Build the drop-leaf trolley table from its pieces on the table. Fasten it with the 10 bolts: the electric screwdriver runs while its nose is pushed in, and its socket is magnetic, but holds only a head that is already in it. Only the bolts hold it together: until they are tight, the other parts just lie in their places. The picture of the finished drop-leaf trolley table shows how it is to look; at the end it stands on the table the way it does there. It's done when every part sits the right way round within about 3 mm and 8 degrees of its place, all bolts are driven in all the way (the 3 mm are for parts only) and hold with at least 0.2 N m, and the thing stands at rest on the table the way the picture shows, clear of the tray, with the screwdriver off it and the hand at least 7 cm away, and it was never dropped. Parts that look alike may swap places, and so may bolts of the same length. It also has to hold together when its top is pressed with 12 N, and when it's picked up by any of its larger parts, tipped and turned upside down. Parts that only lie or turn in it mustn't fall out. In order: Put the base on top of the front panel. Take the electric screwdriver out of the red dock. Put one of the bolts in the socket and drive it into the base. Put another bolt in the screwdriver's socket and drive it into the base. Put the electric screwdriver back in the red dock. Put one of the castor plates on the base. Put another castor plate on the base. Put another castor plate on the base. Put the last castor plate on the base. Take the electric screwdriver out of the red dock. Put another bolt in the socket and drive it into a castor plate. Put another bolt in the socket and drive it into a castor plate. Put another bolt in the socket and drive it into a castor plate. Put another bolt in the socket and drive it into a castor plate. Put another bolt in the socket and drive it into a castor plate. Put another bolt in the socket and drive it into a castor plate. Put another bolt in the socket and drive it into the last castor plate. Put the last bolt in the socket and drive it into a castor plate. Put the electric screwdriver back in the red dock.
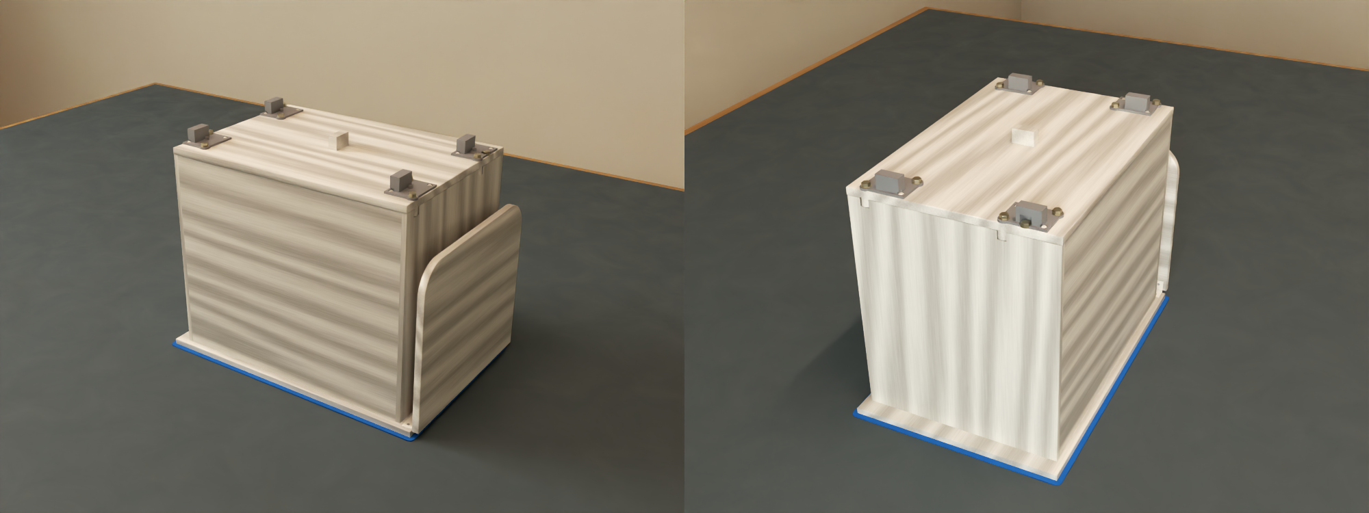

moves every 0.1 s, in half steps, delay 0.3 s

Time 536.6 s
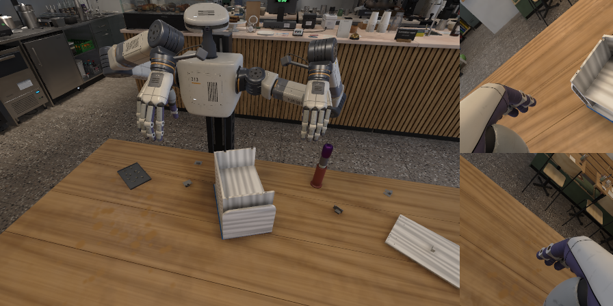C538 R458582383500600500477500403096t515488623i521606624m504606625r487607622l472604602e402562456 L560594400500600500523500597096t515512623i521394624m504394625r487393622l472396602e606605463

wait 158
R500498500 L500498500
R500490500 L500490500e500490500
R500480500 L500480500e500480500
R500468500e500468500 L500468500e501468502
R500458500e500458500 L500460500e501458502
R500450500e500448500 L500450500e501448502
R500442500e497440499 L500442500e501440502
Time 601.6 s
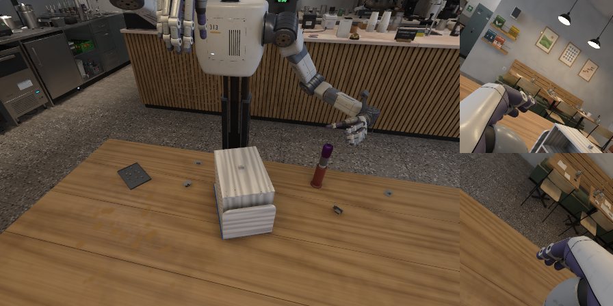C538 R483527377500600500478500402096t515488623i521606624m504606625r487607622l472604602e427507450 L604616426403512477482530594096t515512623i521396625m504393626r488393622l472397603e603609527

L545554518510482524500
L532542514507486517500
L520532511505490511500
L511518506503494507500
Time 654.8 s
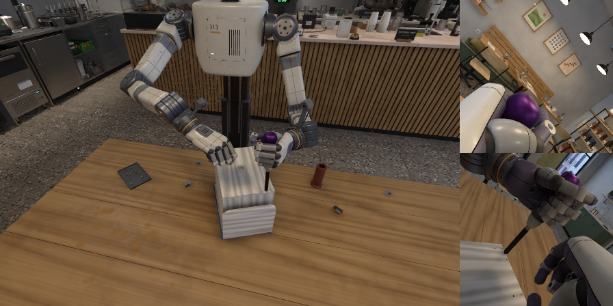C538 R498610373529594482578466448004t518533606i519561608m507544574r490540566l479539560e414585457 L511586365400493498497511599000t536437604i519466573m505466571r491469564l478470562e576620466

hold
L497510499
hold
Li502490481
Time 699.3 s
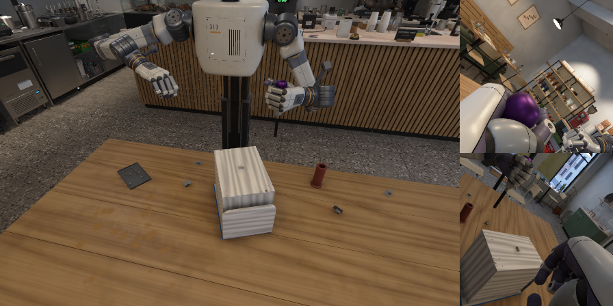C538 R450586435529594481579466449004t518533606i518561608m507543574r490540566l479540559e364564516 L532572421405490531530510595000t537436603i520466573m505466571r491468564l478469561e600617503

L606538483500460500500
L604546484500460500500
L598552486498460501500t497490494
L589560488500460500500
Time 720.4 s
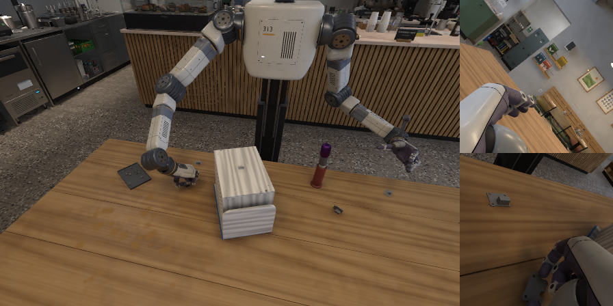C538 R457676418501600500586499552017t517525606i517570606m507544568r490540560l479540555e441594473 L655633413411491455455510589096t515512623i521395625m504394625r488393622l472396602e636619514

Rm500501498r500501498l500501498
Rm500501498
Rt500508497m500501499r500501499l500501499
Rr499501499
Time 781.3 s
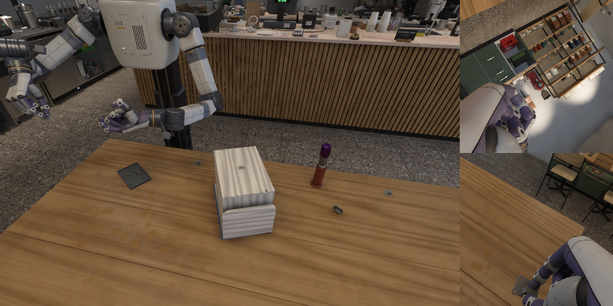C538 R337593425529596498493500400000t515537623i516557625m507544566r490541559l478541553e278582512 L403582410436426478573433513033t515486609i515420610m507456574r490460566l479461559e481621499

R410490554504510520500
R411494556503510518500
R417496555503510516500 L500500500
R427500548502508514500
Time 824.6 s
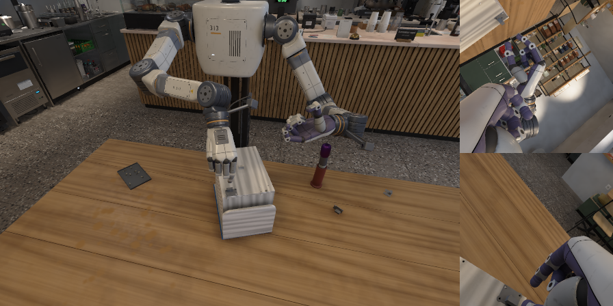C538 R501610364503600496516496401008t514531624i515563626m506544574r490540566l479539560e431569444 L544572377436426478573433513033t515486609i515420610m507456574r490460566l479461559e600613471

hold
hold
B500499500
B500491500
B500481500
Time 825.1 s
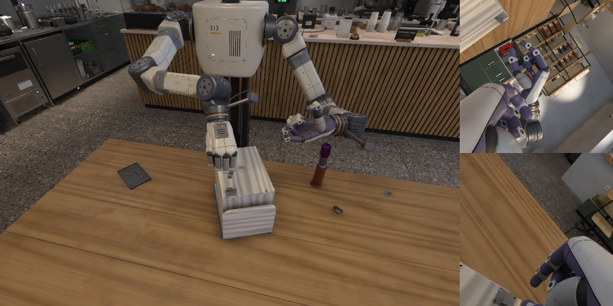C538 R501607364503600496517496401008t514531624i515563626m506544574r490540566l479539560e431569444 L544572377436426478573433513033t515486609i515420610m507456574r490460566l479461559e600613471

B499475500
B499481500
hold
hold
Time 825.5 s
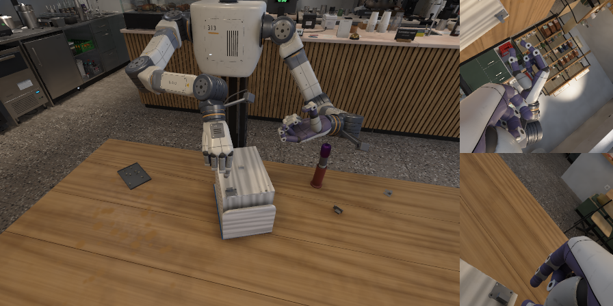C538 R495607366503600496517496401008t514531624i515563626m506544574r490540566l479539560e425569445 L538572378436426478573433513033t515486609i515420610m507456574r490460566l479461559e593613473

hold
hold
hold
hold
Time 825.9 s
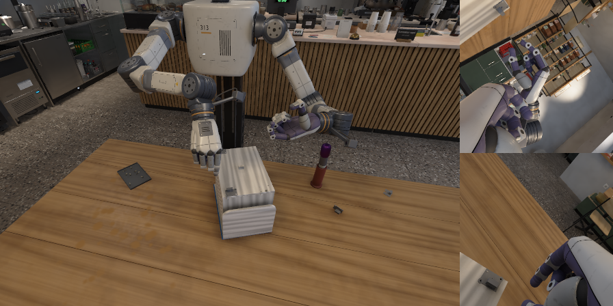C538 R493607366503600496517496401008t514531624i515563626m506544574r490540566l479539560e422569446 L537572379436426478573433513033t515486609i515420610m507456574r490460566l479461559e591613473

hold
hold
hold
hold
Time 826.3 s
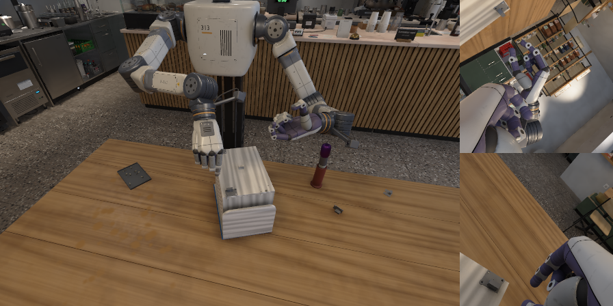C538 R492607366504600496516496401008t514531624i515563626m506544574r490540566l479539560e422569446 L535571379436426478573433513033t515486609i515420610m507456574r490460566l479461559e591613473

hold
Lt500501501i500499502
Lt501504506i499494508
Lt503512512i499485513
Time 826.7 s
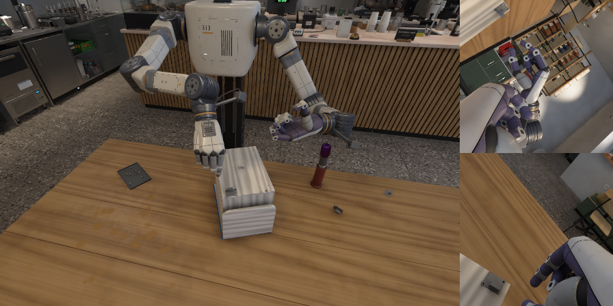C538 R492607366503600496517496401008t514531624i515563626m506544574r490540566l479539560e423569446 L536572379436426478573433513033t515486609i515420610m507456574r490460566l479461559e592613473

Lt499519513i500481512
Lt500520508i501486506
Li501491500
Lt500505500
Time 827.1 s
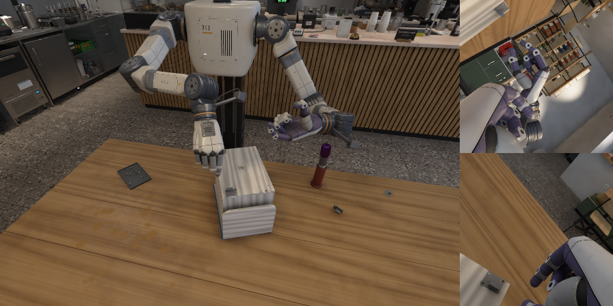C538 R492607366503600496517496401008t514531624i515563626m506544574r490540566l479539560e423569446 L536572379436426478573433513053t517498621i514403624m507456574r490460566l479461559e591613473

Lt499503499
hold
hold
L501502497501500497500t500492501i500513501
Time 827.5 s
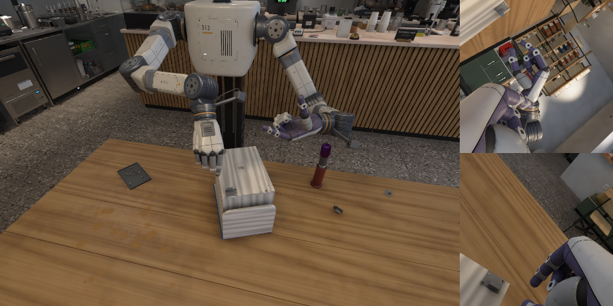C538 R492607366503600496517496401008t514531624i515563626m506544574r490540566l479539560e423569446 L536572379436426478573433513071t516511623i515395624m507456574r490460566l479461559e591613473

L509506485504500494500t500483502i500517502
L519514472508498488500t500484501i500515501
L527524456511498480500t500488500i500513500
L536532446514498472500t500489500i500511500
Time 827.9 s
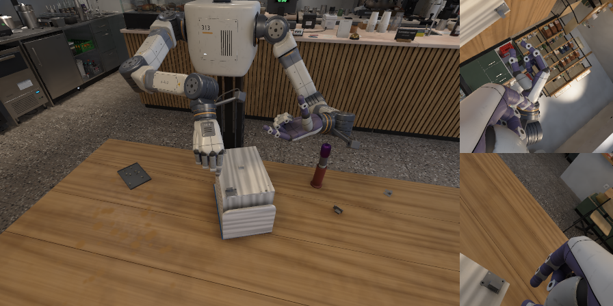C538 R492607366503600496517496401008t514531624i515563626m506544574r490540566l479539560e423569446 L536572378435428478572432513058t515504624i515406625m507456574r490460566l479461559e592612472

L541538439517498469500t500487500i500512500
L546544439520496465500t500488500i500512500
L546546444520496465500t500490500i500512500
L548548449520496465500t500491500i500512500
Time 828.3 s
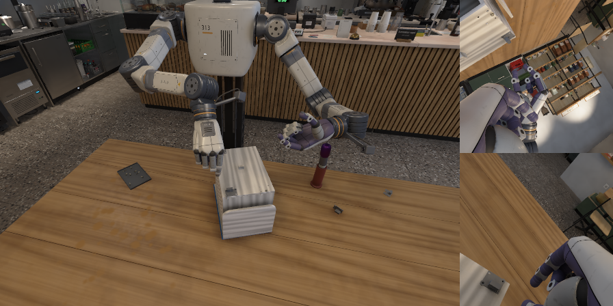C538 R492607366503600496517496401008t514531624i515563626m506544574r490540566l479539560e423569446 L542579368424442471559420507035t515488625i515421625m507456574r490460566l479461559e598604465

L548550454520496465500t500491500i500506500
L548550455521496463500t500496500
L545546463521496463500t501489497i502513496m500500499r500500499l500500499
L544544470522496465500t502477492i504526490m500500497r500500497l500500498
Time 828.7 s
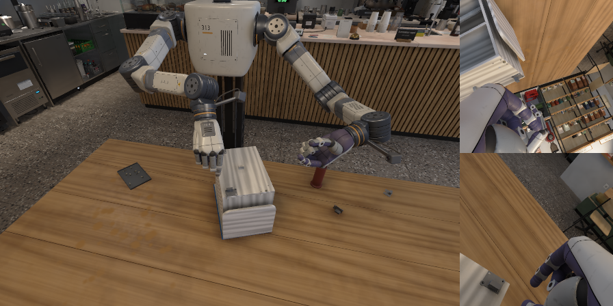C538 R492607366503600496517496401008t514531624i515563626m506544574r490540566l479539560e423569446 L551589357414466463539408496016t515476625i515435626m507456574r490460566l479461559e602594456

L539544475520496465500t503470488i506531486l500500497
L537544475520498465500t502479491i504518491m500500497r500500497
L537546475519498464500t502487495i502509496m500500497r500500497l501499497
L538546477519496464500t499509504i497485506m499500502r500500502l500500503
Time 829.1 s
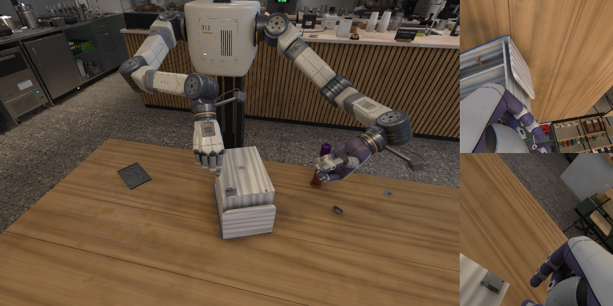C538 R492607366503600496517496401008t514531624i515563626m506544574r490540566l479539560e423569446 L560600350410493458515403483000t516461621i518452620m507456572r490460563l479461557e602585449

L535548481519496464500i497485505m500501504r500499504
L535548485520496465500i498487504m500500504l499500503
L534546488520496465500t500504501i499495501m500500502r500500502l500500501
L534546494520496465500
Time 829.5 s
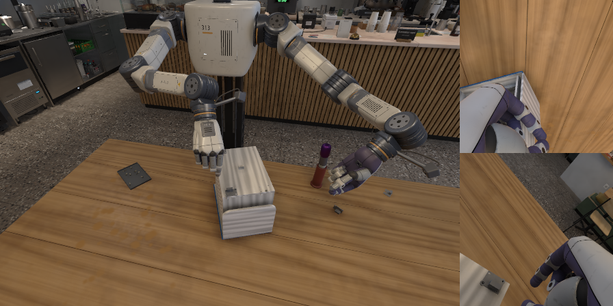C538 R492607366503600496517496401008t514531624i515563626m506544574r490540566l479539560e423569446 L568610345412521457492405470002t515466623i516442625m506457572r490460564l479461558e598578441

L533548501519498464500
L534550509521496463500
L533550516521496463500
L531548522520496465500
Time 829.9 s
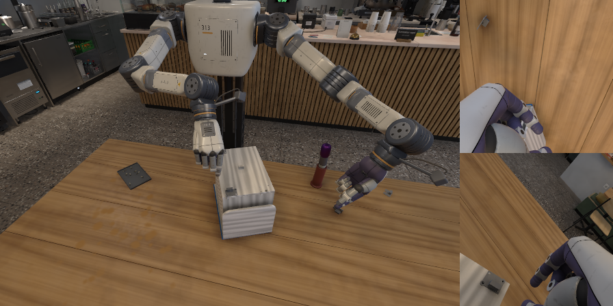C538 R492607366503600496517496401008t514531624i515563626m506544574r490540566l479539560e423569446 L575621344421547460471414457008t515470624i515437626m506456574r490460566l479461559e593574435

L531546526520498465500
L530546531520498465500
L528546534519496464500
L526548537520496465500
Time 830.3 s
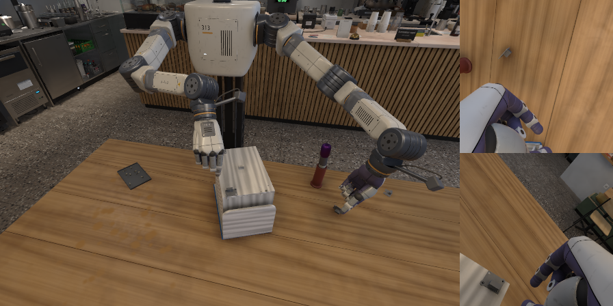C538 R492607366503600496517496401008t514531624i515563626m506544574r490540566l479539560e423569446 L582632348436570467453431445008t515470624i515437626m506456574r490460566l479461559e590573433

L530550544520498465500
L533552551520498465500
L535554557520496465500
L533554562520496465500
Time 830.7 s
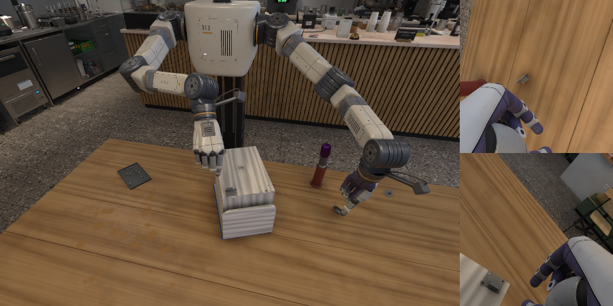C538 R492607366503600496517496401008t514531624i515563626m506544574r490540566l479539560e423569446 L589642356456587476439452436008t515470624i515437626m506456574r490460566l479461559e589575433

L532550569520496465500e515520520
L528546571518498466500
L524538566518498471500
L518532558516498476500
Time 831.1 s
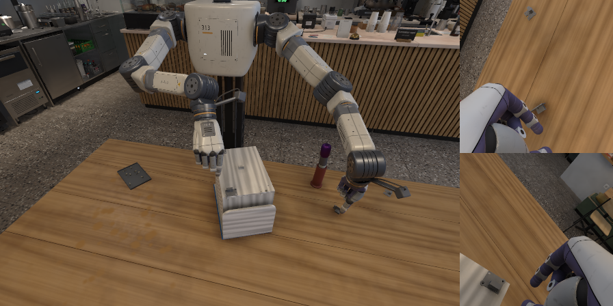C538 R492607366503600496517496401008t514531624i515563626m506544574r490540566l479539560e423569446 L597653369479597488432477430008t515470624i515437626m506456574r490460566l479461559e591580437

L513522545512498482500
L507516532508500488500
L504508515504500494500
hold
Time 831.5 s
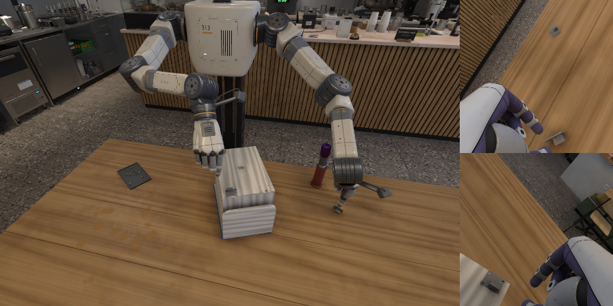C538 R492607366503600496517496401008t514531624i515563626m506544574r490540566l479539560e423569446 L601660381497600498431497428008t515470624i515437626m506456574r490460566l479461559e594584440

L500500500
hold
hold
hold
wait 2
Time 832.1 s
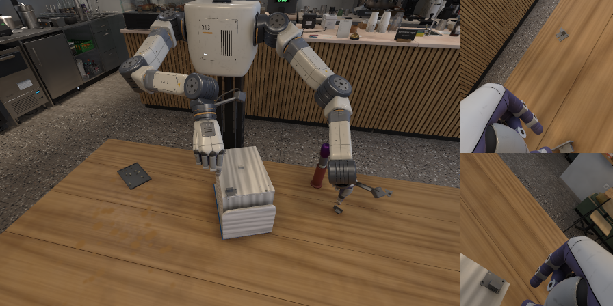C538 R492607366503600496517496401008t514531624i515563626m506544574r490540566l479539560e423569446 L602661383500600500431500428008t515470624i515437626m506456574r490460566l479461559e594584441

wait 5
L500502500
L500512496500506500500
L501524493500514500500
L501532493500518500500
L503534497500516500500
L504532498497510499500
L503526501
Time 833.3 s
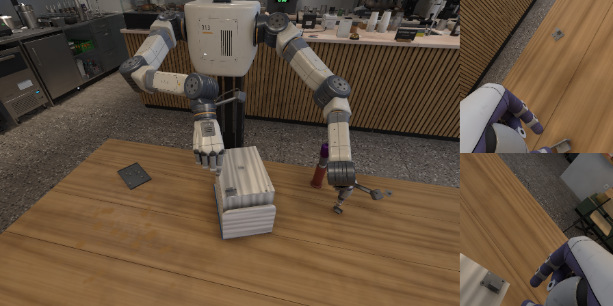C538 R492607366503600496517496401008t514531624i515563626m506544574r490540566l479539560e423569446 L602664382500600500427500432008t515470624i515437626m506456574r490460566l479461559e592586441

L507514506500502500500
L511504511
L516500513500500500500
L515500515
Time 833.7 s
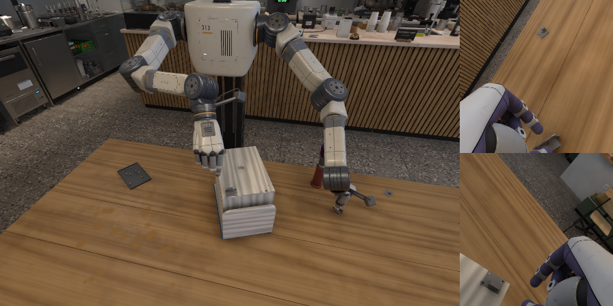C538 R492607366503600496517496401008t514531624i515563626m506544574r490540566l479539560e423569446 L603670382500600499423500436008t515470624i515437626m506456574r490460566l479461559e591588441

L514500513
L514498513
L513494510
L509488507
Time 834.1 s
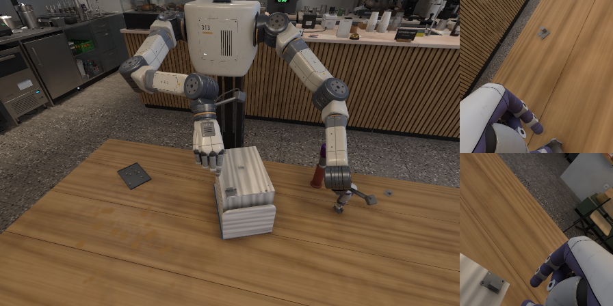C538 R492607366503600496517496401008t514531624i515563626m506544574r490540566l479539560e423569446 L605670385500600500423500437008t515470624i515437626m506456574r490460566l479461559e594587444

L502474499
L493464490
L488464481e498482486
L486472478
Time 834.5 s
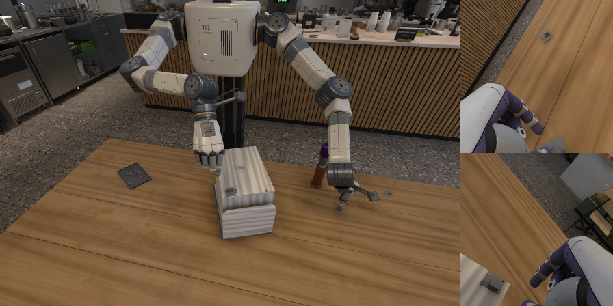C538 R492607366503600496517496401008t514531624i515563626m506544574r490540566l479539560e423569446 L608668387500600500423500437008t515470624i515437626m506456574r490460566l479461559e597586445

L491486484
hold
L500500500
hold
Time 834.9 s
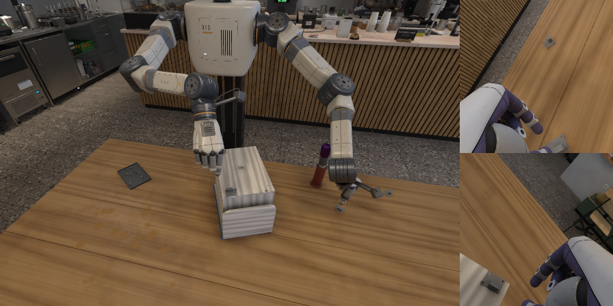C538 R492607366503600496517496401008t514531624i515563626m506544574r490540566l479539560e423569446 L605662383500600500423500437008t515470624i515437626m506456574r490460566l479461559e596583443

hold
hold
hold
hold
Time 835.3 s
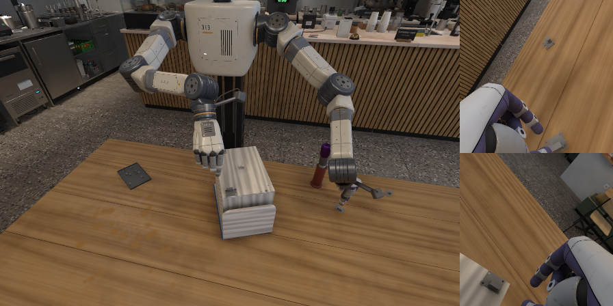C538 R492607366503600496517496401008t514531624i515563626m506544574r490540566l479539560e423569446 L605662383500600500423500437008t515470624i515437626m506456574r490460566l479461559e596584443

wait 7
L500506500t500499500i500501500
L498518501
L496530502500502500500
L496536502
L499536503500502500500
L499530503
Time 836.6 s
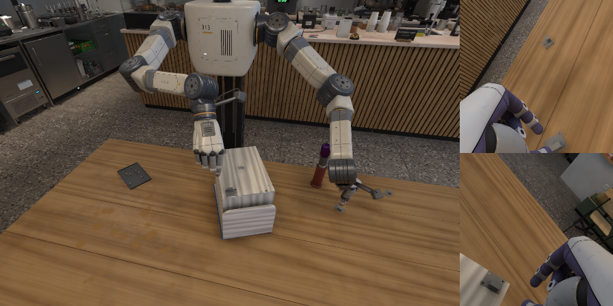C538 R492607366503600496517496401008t514531624i515563626m506544574r490540566l479539560e423569446 L605664383500600500423500437007t515469624i516438626m506456574r490460566l479461559e595585442

L501522502
L500518500
L500516500
L500510500
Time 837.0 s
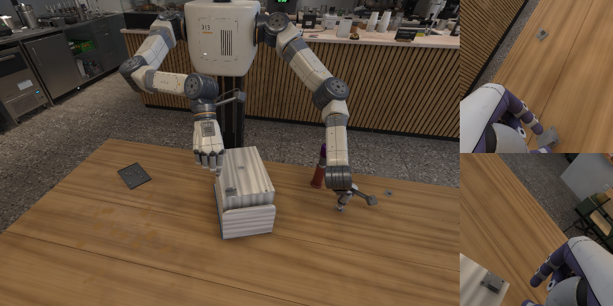C538 R492607366503600496517496401008t514531624i515563626m506544574r490540566l479539560e423569446 L605671383500600500422500438007t515469624i516438626m506456574r490460566l479461559e592588442

hold
hold
hold
Lt500497500i500503500
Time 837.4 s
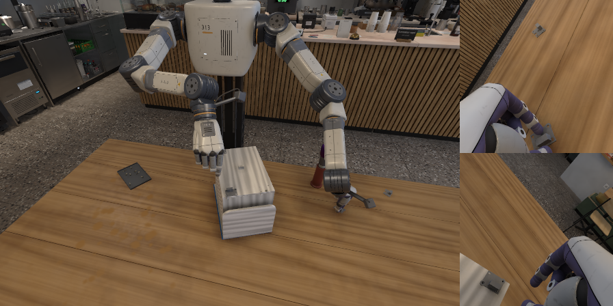C538 R492607366503600496517496401008t514531624i515563626m506544574r490540566l479539560e423569446 L605673383500600500422500438007t515469624i516438626m506456574r490460566l479461559e590589441

L500502500t500496499i500505499m500500499
L500504500t500493499i501508498m500500497r500500497l500500498
Lt500499500i500501500m500500501r499500500l500500501
L500504500m500500501r500500501l500500501
Li500497501l500500501
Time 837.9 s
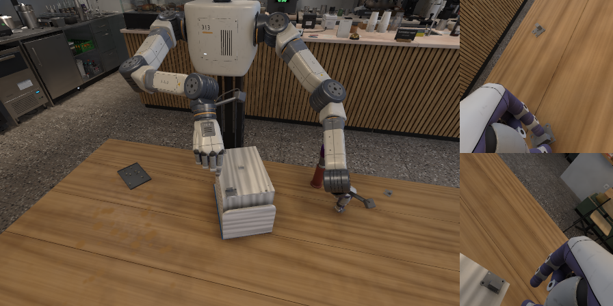C538 R492607366503600496517496401008t514531624i515563626m506544574r490540566l479539560e423569446 L605674383500600500422500438001t515465624i516443625m506456573r490460565l479461559e590589441

hold
Li500497500
L500504500i499497500
hold
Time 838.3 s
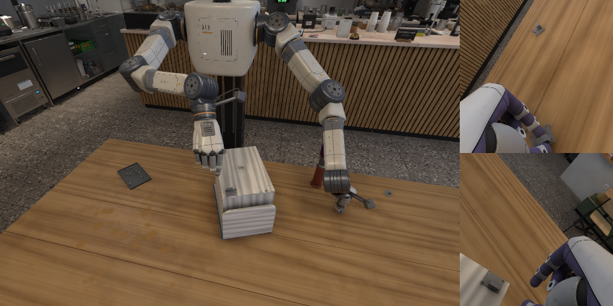C538 R492607366503600496517496401008t514531624i515563626m506544574r490540566l479539560e423569446 L605674383500600500422500438001t515466624i516442625m506456574r490460566l479461560e590589441

Li499497501
Li499496501
hold
Li499496501
Lt500495500i500501501
L500504500i500502501
Li501503500
Lt500501500i501505500
Li501506500
Lt500495499i500503499
